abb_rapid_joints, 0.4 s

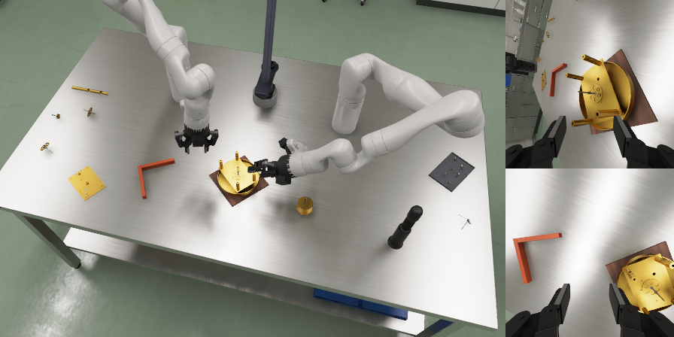R joints 2 35 -48 102 34 64 139, 413 -132 162, 0 -13 -99, -39 91 -12, 50. L joints -40 68 -66 120 15 18 146, 421 81 110, -4 -80 -60, -33 58 -75, 60. Camera 1139 257 1235, -54 -15 -83, -25 97 -1
T_ROB_R: MoveAbsJ [1.8,34.6,-48.5,102.1,34.2,64.1,139.0], vmax, fine, tool0;
T_ROB_R: g_MoveTo 50.4;
T_ROB_L: MoveAbsJ [-40.4,67.7,-66.1,119.7,15.2,18.3,145.7], vmax, fine, tool0;
T_ROB_L: g_MoveTo 60.1;

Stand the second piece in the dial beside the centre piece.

T_ROB_R: MoveAbsJ [-8.1,30.4,-45.7,110.0,36.3,60.0,140.2], vmax, fine, tool0;
T_ROB_L: MoveAbsJ [-40.3,67.6,-66.1,119.7,15.2,18.3,145.6], vmax, fine, tool0;
